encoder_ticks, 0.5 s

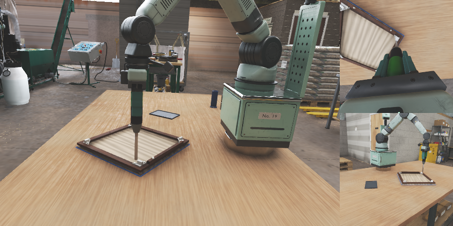R joints -26 39 5 99 -5 42 28, 440 214 199, 0 0 -100, -9 100 0, 35. Camera 373 879 396, -4 -96 -29, -100 3 5
1756,2494,2101,3178,1996,2522,2361,35

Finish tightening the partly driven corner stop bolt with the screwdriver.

1743,2466,2099,3248,1995,2480,2376,25
